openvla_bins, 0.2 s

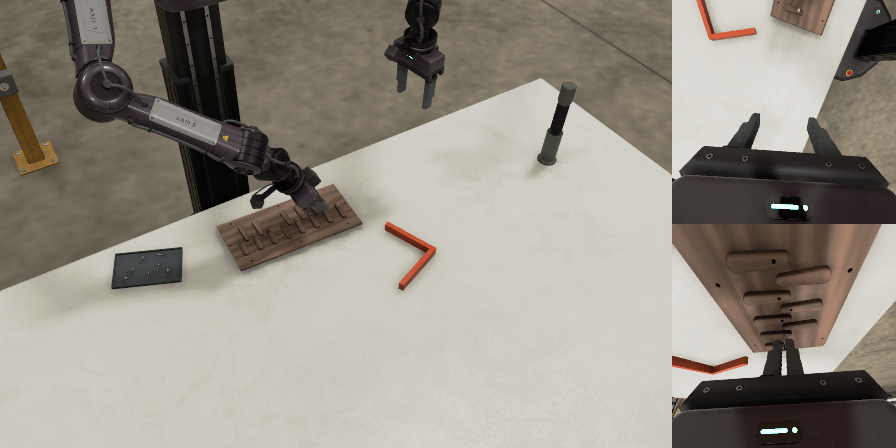R -35 -46 1537, 48 37 80, -46 -67 58, 6. L 173 -286 1478, 0 68 73, -65 -56 52, 68. Base. Camera 1148, 0 -68 -74

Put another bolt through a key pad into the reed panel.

128 130 130 128 128 128 0 128 128 128 128 128 128 158 128 128 128
